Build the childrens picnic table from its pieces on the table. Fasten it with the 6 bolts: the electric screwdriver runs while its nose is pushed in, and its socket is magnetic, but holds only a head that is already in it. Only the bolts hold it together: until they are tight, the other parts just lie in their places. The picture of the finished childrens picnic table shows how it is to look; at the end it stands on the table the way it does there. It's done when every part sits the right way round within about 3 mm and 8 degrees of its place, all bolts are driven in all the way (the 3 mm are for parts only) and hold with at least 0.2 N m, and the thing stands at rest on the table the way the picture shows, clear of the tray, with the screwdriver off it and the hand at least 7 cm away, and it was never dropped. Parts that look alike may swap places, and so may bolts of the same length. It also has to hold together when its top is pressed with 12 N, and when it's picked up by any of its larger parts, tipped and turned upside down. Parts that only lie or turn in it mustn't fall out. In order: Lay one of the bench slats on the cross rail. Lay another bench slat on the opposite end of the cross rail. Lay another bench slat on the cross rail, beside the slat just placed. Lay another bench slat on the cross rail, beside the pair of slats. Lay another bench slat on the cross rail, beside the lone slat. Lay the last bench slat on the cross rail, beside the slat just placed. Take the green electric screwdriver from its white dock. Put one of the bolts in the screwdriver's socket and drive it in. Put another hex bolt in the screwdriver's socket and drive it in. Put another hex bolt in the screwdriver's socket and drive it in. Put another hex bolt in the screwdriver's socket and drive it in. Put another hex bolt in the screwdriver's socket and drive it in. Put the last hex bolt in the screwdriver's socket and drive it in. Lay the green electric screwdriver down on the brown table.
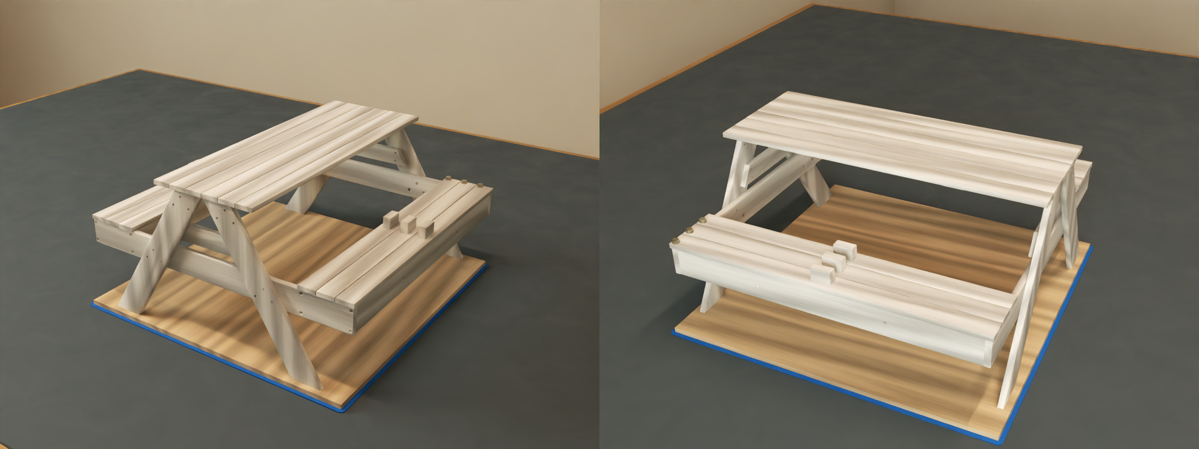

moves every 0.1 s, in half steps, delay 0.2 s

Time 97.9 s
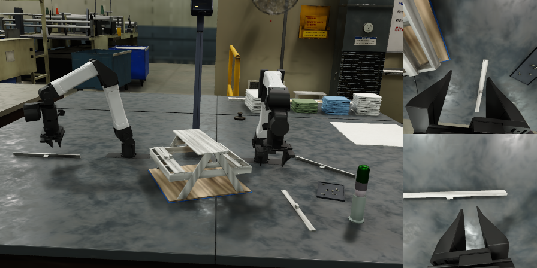C516 R349634657501599515599497513029 L568624587499600501600501497075

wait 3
R484504501505502503500
R472510504513506503500
R460518506519512502500
R451522508525516503500
R451524508529518502500
R453520512529518502500
R463518510525514501500
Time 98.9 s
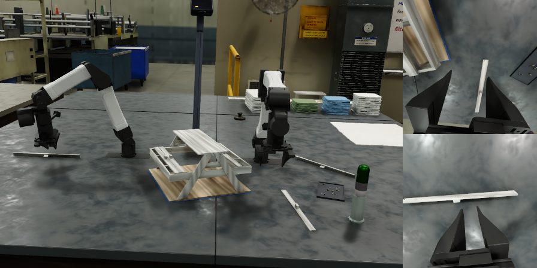C516 R342637659501596527600498505029 L568624587499600501600501497075

R475518509516510501500
R484518509510506500500
R491512508506504501500
hold
R495504503
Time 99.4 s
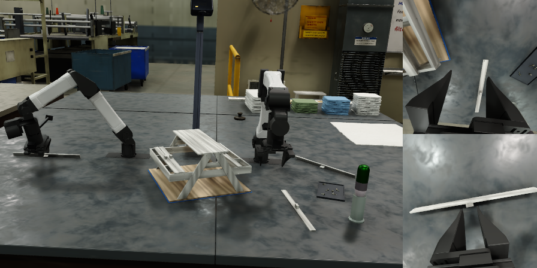C516 R335641660503592540600498496029 L568624587499600501600501497075

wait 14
R495506503
R495514505502502500500
R495524507
R496530509504500497500
R500532512
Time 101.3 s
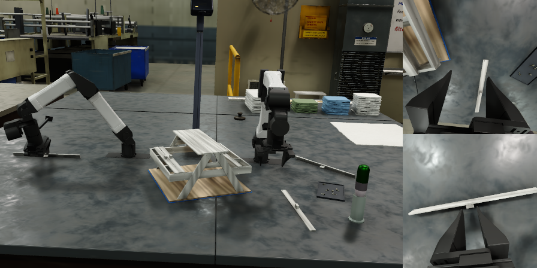C516 R335643661503591540600498495029 L568624587499600501600501497075

R503532514
R505528513
R502520512504498497500
hold
hold
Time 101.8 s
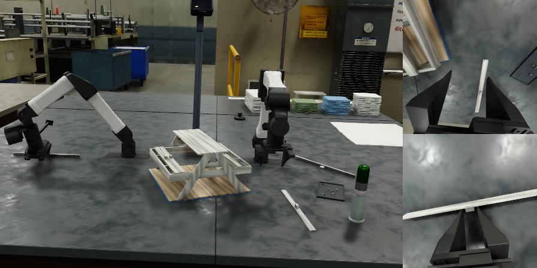C516 R335647662504591541600498495029 L568624587499600501600501497075

R499512506504500497497
hold
R499510506502498498497
hold
R499510506502500498497
